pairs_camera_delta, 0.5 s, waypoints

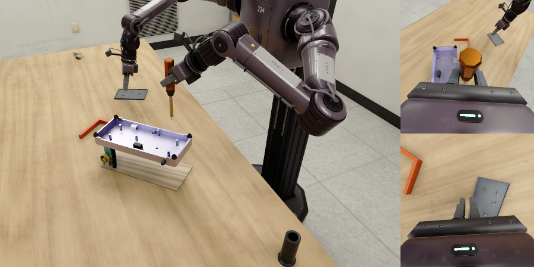R -347 -216 1464, -21 88 44, -25 -48 84, 10. L -101 -168 998, -65 27 71, 53 -51 68, 30. Base. Camera 782, 0 -80 -60

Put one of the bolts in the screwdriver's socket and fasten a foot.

R: position x=-21 y=-4 z=+48 rotation rx=+9.6 ry=+14.6 rz=-4.8 grip=+1 | L: position x=+57 y=+35 z=-49 rotation rx=-0.1 ry=+3.6 rz=+3.1 grip=-10 | base forward=+0 left=+0 turn_left=+0.0
